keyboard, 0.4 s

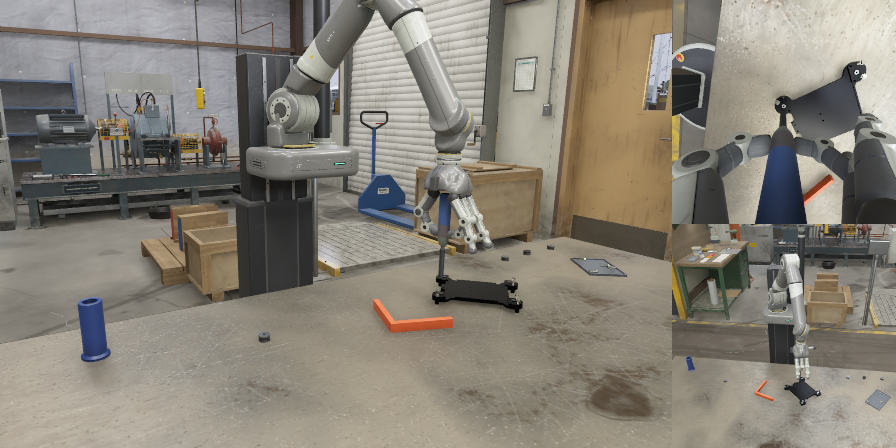R 267 295 1170, -1 100 0, 72 1 -70, 23, tips 0 -26 157, 30 103 173, 0 20 159, -30 95 176. Base. Camera 426, 0 22 98, 100 0 0

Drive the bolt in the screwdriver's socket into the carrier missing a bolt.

> f4 x15 thumb 0 1 -1 middle 0 2 2
